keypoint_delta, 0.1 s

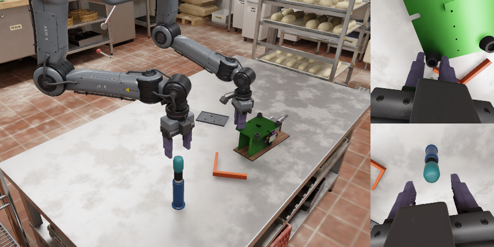R -18 611 821, 0 100 0, -77 0 -64, 62. L 233 723 1151, 0 100 0, 25 0 -97, 27. Base. Camera 1616, 1 53 85, 100 -1 0

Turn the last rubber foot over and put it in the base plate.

R500500500503500503496500497 L500500500502500492497500508 B500500500
